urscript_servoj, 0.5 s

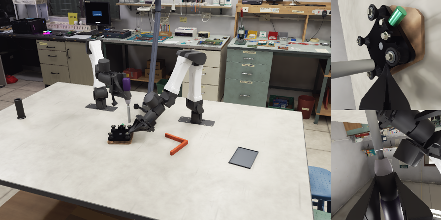R joints 40 -19 141 -27 62 -5, 315 12 212, 38 92 -8, -93 37 -5, 31. L joints 35 0 150 -23 88 88, 349 35 42, 63 -49 -60, -47 37 -80, 0. Camera 1578 656 777, -86 -30 -41, -33 94 -1
servoj([0.6944, -0.3305, 2.4592, -0.4669, 1.0821, -0.0911]) # right
rq_move(150) # right
servoj([0.6123, -0.0021, 2.6143, -0.4002, 1.5298, 1.5379]) # left
rq_move(255) # left

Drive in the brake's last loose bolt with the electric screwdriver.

rq_move(184) # right
